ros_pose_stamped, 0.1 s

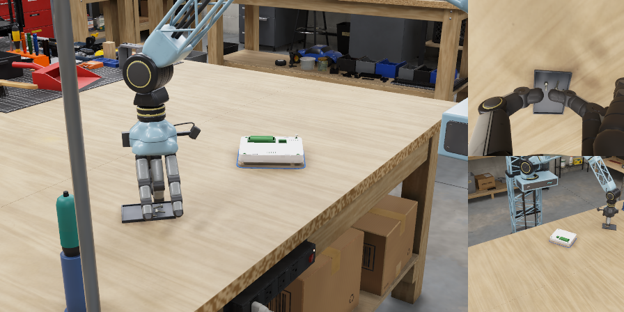R 714 408 31, -5 3 -100, -78 62 6, 7, tips 0 -16 158, 30 125 157, 0 14 160, -30 125 157. Camera -187 1253 602, 59 -72 -36, -78 -63 -1
pose: {position: {x: 0.7138, y: 0.4077, z: 0.0315}, orientation: {x: 0.433, y: -0.901, z: -0.026, w: 0.016}}
gripper: {position: 0.0068}
thumb: {thumb_x: 0.0000, thumb_y: -0.0163, thumb_z: 0.1578}
index: {index_x: 0.0303, index_y: 0.1246, index_z: 0.1568}
middle: {middle_x: 0.0000, middle_y: 0.0138, middle_z: 0.1604}
ring: {ring_x: -0.0303, ring_y: 0.1247, ring_z: 0.1570}

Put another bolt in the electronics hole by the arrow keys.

pose: {position: {x: 0.7121, y: 0.4065, z: 0.0262}, orientation: {x: 0.437, y: -0.899, z: -0.026, w: 0.016}}
gripper: {position: 0.0072}
thumb: {thumb_x: 0.0000, thumb_y: -0.0162, thumb_z: 0.1579}
index: {index_x: 0.0303, index_y: 0.1239, index_z: 0.1576}
middle: {middle_x: 0.0000, middle_y: 0.0137, middle_z: 0.1605}
ring: {ring_x: -0.0303, ring_y: 0.1256, ring_z: 0.1568}
